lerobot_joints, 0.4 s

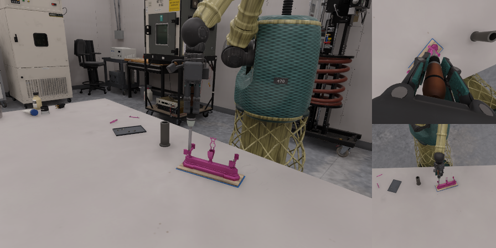R joints 149 -14 -22 122 37 -39 36, 605 -322 227, 0 -1 -100, -99 -17 0, 28. Torso joints 605. Camera 1378 -160 429, -92 -22 -32, -24 97 3
{"j1.pos": 149.4, "j2.pos": -14.2, "j3.pos": -22.4, "j4.pos": 122.1, "j5.pos": 37.3, "j6.pos": -39.1, "j7.pos": 36.1, "grip.pos": 25, "t1.pos": 604.7}

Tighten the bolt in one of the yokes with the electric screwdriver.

{"j1.pos": 149.4, "j2.pos": -13.7, "j3.pos": -22.2, "j4.pos": 122.1, "j5.pos": 37.3, "j6.pos": -39.0, "j7.pos": 35.7, "grip.pos": 0, "t1.pos": 604.7}
